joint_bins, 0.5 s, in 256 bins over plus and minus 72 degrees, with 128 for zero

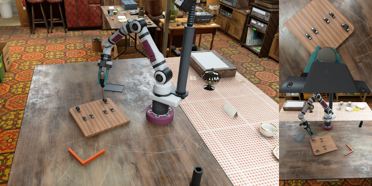R joints 95 30 101 -128 -75 74, 78 -376 160, 47 12 -87, 25 -97 0, 32. Camera 1142 506 932, -74 -42 -52, -51 86 3

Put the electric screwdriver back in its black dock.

128 127 130 128 129 127 0
